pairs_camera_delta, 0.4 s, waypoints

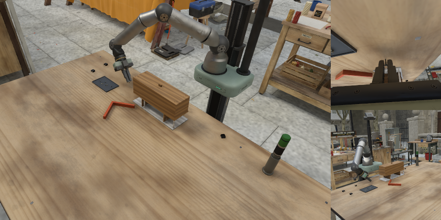R -223 -185 1474, 35 93 8, 81 -34 47, 7. Base. Camera 1620, 6 -76 -65

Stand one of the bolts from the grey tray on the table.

position x=+20 y=+2 z=+12 rotation rx=-14.8 ry=+5.9 rz=-8.3 grip=+1 | base forward=+0 left=+0 turn_left=+0.0
